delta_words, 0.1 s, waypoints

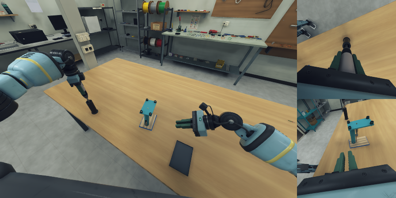R 153 442 277, -82 52 24, 28 0 96, 12. L -412 392 486, 1 100 0, -40 0 92, 32. Base. Camera 600, 0 69 72, 100 0 0

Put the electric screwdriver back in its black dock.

R left 1 tipaway 0 L down 36 tipaway 0 close 10 B500500500
